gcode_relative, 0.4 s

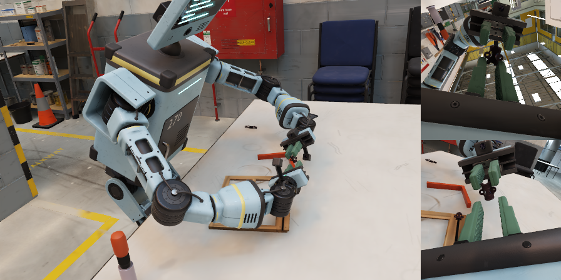R 519 -21 127, -2 100 -3, 87 3 49, 24. L 501 8 156, 0 -100 0, 87 0 50, 15. Base. Camera 775 -1096 755, -41 81 -42, 91 41 -11

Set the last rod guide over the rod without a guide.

T1 G91 G1 X-0.9 Y11.2 Z-0.2
T2 G91 G1 X0.0 Y0.0 Z0.0 A0.0 B0.0 C0.0 S9.9
